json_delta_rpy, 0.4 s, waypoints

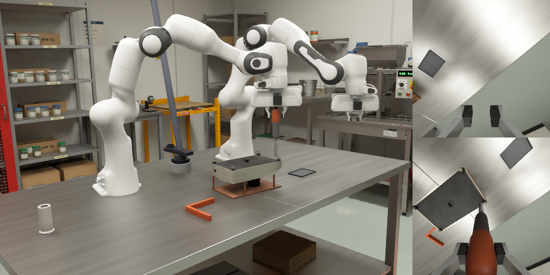R 491 121 1064, 0 0 -100, 67 74 0, 34. L 599 535 1010, 0 0 -100, 71 71 0, 24. Camera 1541 -1150 1297, -75 64 -19, 65 76 -3

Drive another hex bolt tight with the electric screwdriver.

{"right": {"position": {"x": 5.8, "y": 7.3, "z": 25.2}, "rotation": {"roll": 0.0, "pitch": 0.0, "yaw": 1.2}, "grip": 0.00}, "left": {"position": {"x": 0.0, "y": -0.1, "z": 0.0}}}
